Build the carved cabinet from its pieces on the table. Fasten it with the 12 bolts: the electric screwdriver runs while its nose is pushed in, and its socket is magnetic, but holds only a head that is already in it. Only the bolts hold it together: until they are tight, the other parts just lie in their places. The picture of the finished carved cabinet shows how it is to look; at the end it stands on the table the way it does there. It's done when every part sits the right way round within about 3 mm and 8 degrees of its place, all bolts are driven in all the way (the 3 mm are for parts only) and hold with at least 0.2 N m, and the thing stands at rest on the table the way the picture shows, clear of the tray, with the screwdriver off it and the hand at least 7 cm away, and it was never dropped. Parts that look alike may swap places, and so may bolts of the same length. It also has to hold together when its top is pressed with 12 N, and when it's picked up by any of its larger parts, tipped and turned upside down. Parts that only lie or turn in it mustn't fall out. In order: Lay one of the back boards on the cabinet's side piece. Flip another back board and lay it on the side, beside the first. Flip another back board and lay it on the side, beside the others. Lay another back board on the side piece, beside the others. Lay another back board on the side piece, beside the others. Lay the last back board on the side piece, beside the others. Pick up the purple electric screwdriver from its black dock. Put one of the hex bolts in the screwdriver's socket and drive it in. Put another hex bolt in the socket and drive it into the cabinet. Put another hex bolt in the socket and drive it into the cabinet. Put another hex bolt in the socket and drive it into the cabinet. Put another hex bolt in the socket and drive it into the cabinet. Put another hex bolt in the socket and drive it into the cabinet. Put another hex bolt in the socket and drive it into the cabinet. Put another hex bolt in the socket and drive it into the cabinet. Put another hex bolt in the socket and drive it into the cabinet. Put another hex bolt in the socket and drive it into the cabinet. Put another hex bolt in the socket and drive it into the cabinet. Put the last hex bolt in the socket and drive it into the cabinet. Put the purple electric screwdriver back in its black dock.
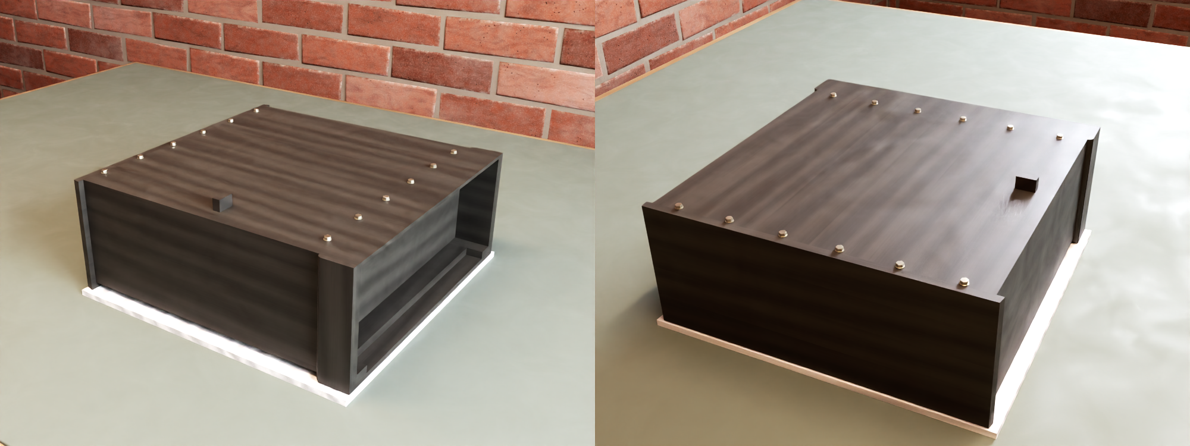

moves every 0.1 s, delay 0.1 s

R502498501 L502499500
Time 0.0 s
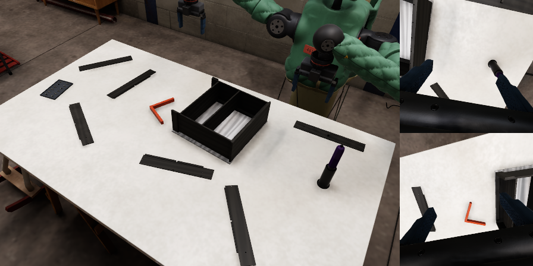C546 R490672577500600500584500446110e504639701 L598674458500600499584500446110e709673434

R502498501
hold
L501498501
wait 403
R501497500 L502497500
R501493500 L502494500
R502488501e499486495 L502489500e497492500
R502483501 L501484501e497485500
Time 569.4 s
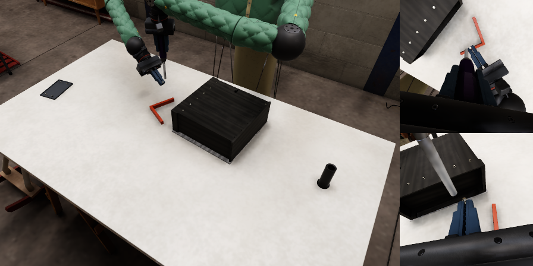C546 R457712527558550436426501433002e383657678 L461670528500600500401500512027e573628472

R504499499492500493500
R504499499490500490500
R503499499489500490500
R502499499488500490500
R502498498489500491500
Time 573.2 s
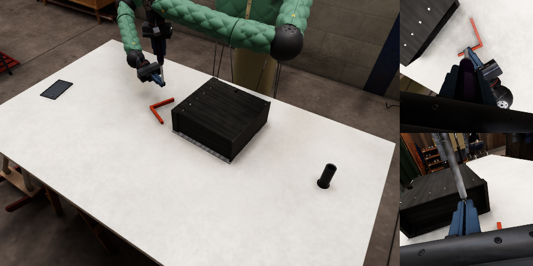C546 R458712526566516426425500433002e396684688 L458672526500600500401500512027e572629473

L502500501
hold
hold
R501497500499500500500
hold
hold
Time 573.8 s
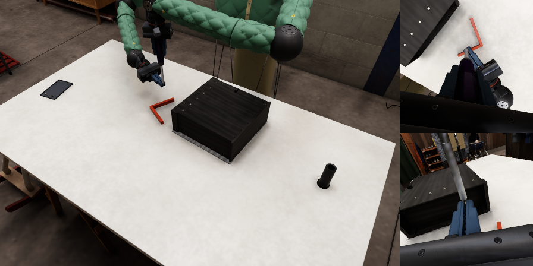C546 R458712526566516426425500433002e396684689 L458673526500600500401500512027e572629473

hold
hold
L501499501500496500500
L501498501500486500500
L501498501500478500500
L502498501501473500500
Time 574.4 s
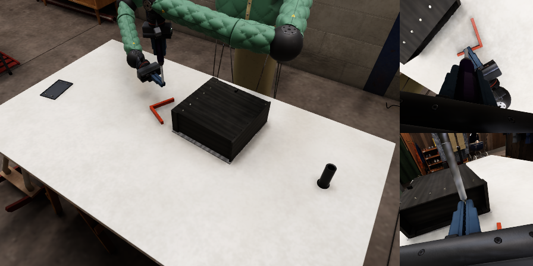C546 R458712526566516426426500433002e396685689 L458673526500600500400500504027e571629473

L502498501501471500500
L502498500500470500500e497503501
L501498500500471500500
R501499501 L501498501500471500500
L501498501500471500500
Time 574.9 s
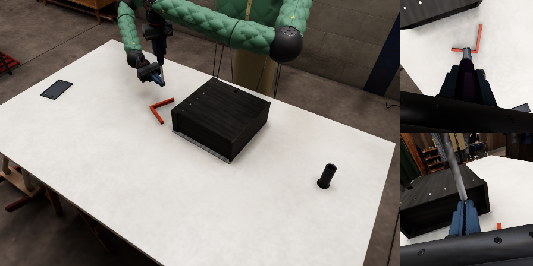C546 R458712526566516426425500433002e396685689 L458673526499600500410499456027e571630473

L502498500500471500500
L502497499500471500500e498503501
L502497499500473500500
L501498500500480500500
L501498501500490500500
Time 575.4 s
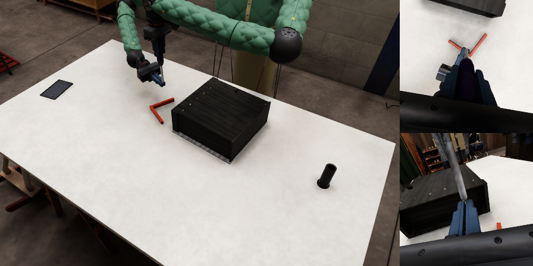C546 R458712526566516426425500433002e396685689 L458673526499600500440500420027e572631473

hold
hold
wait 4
L501498501
L501498502
hold
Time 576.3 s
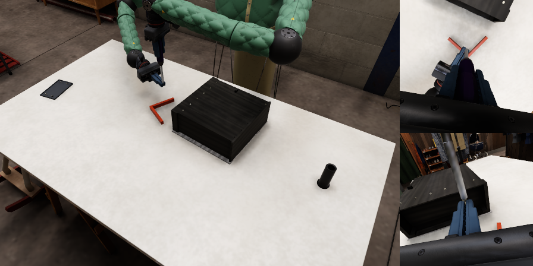C546 R458712526566516426425500433002e396685689 L458673526500600500451500413027e571632473

L501499501
hold
hold
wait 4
L502498500500501501500
L502498500500509501500
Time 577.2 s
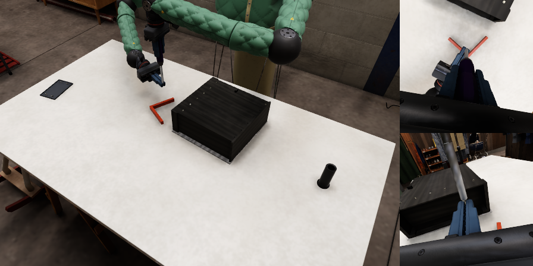C546 R458712526566516426425500433002e396685689 L457673527500600500451500413027e571632474

R502498500 L501498501500519500500
L501498501500526500500
L501498501500528500500e497498501
L502499501501529501500
L502499501500530501500
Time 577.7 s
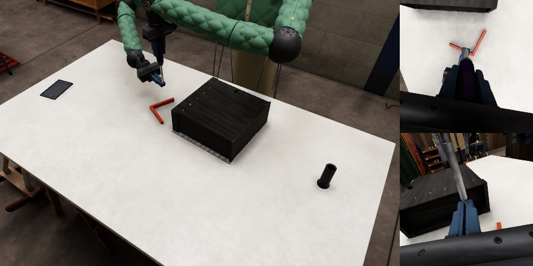C546 R458712526566516426425500433002e396685689 L457673526500600500422500437027e571631473

L502499502500530501500
L501498501500529500500
L501499502501529500500
L501499502501529500500e497499501
L502498501501527501500
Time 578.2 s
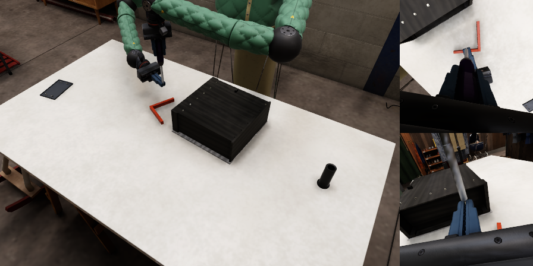C546 R458712526566516426426500433002e396685689 L457673527500600500401500485027e571630473

L502497501501524501500
L502498501501515501500
hold
hold
hold
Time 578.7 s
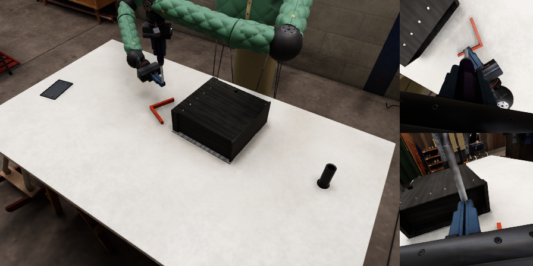C546 R458712526566516426425500433001e397684689 L458673527500600500401500512027e571629473

hold
L502497501501500500500
hold
hold
hold
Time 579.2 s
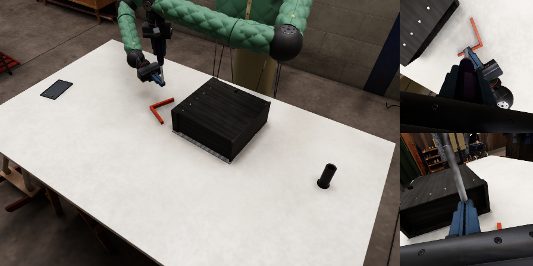C546 R458712526566516426426500433001e397684689 L458673527500600500401500512027e571629473

hold
hold
hold
hold
hold
hold
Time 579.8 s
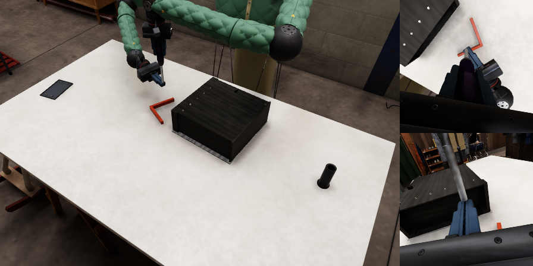C546 R458712526566516426426500433001e397685689 L458673527500600500401500512027e571629473

hold
hold
hold
hold
hold
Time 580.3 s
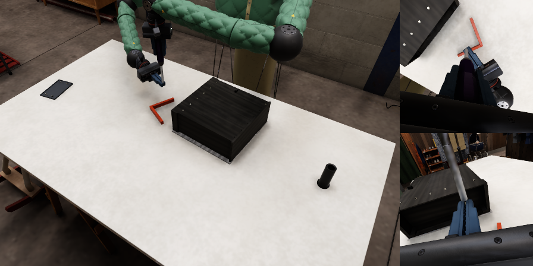C546 R458712526566516426426500433002e397684689 L458673527500600500401500512027e571629473

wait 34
R501499500500500500515
R501499500500500500507
hold
hold
hold
hold
